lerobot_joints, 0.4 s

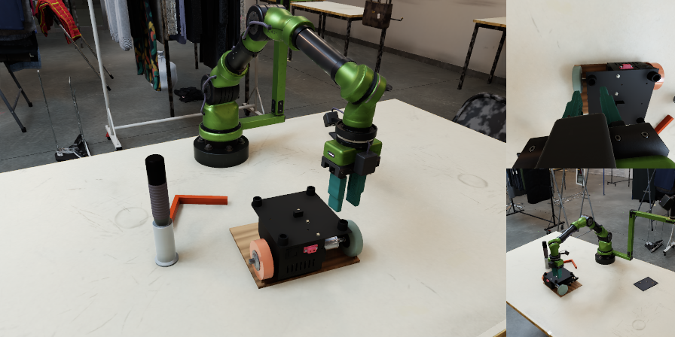R joints -4 43 -3 63 -24 88 -25, 539 19 148, 1 -1 -100, 1 -100 1, 33. Camera 999 -427 557, -77 42 -49, 47 88 2
{"j1.pos": -4.1, "j2.pos": 43.1, "j3.pos": -3.4, "j4.pos": 62.7, "j5.pos": -24.1, "j6.pos": 87.9, "j7.pos": -25.4, "grip.pos": 35}

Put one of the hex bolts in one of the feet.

{"j1.pos": -11.3, "j2.pos": 26.4, "j3.pos": -4.9, "j4.pos": 81.0, "j5.pos": -26.5, "j6.pos": 83.0, "j7.pos": -15.2, "grip.pos": 26}
